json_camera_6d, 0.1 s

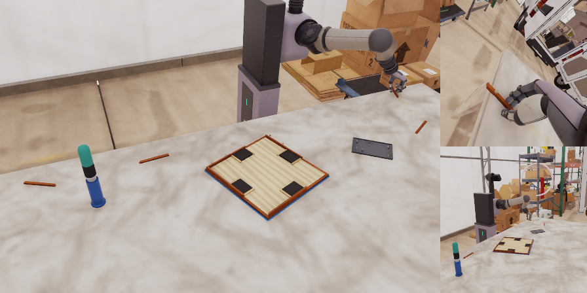R 823 -266 1810, -1 79 62, 100 5 -5, 12, tips 13 27 105, 20 51 105, 5 52 106, -9 34 56. Base. Camera 914, 0 -79 -61
{"arm": {"position": [0.823, -0.266, 1.810], "rotation": [0.075, -0.614, 0.785, 0.997, 0.052, -0.055], "gripper": 0.012, "thumb": [0.013, 0.027, 0.105], "index": [0.020, 0.051, 0.105], "middle": [0.005, 0.052, 0.106], "ring": [-0.009, 0.034, 0.056]}, "base": [0.000, 0.000, 0.000]}

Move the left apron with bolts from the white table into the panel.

{"arm": {"position": [0.822, -0.265, 1.810], "rotation": [0.073, -0.615, 0.785, 0.997, 0.051, -0.053], "gripper": 0.012, "thumb": [0.013, 0.027, 0.105], "index": [0.020, 0.051, 0.105], "middle": [0.005, 0.052, 0.106], "ring": [-0.009, 0.034, 0.056]}, "base": [0.000, 0.000, 0.000]}
